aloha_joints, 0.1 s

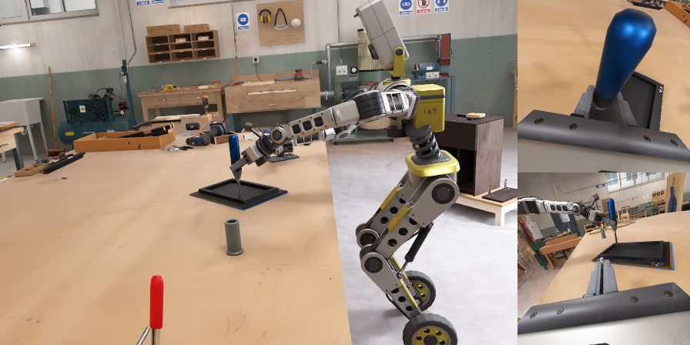R joints 46 30 -52 70 -37 57 -93, 527 -27 99, 9 100 0, 100 -9 0, 2. L joints 107 64 -123 87 -89 16 7, 625 355 141, 80 -25 -54, -31 -95 -2, 35. Torso joints 307. Base. Camera 316 1847 521, 15 -95 -26, -99 -13 -8
[1.870, 1.122, -2.142, 1.525, -1.546, 0.274, 0.115, 0.31, 0.799, 0.521, -0.902, 1.230, -0.652, 0.987, -1.619, 0.02, 0.307, 0.000, 0.000, 0.000]

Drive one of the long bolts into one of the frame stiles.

[1.855, 1.130, -2.136, 1.523, -1.506, 0.263, 0.081, 0.22, 0.800, 0.519, -0.903, 1.226, -0.653, 0.988, -1.618, 0.04, 0.307, 0.000, 0.000, 0.001]
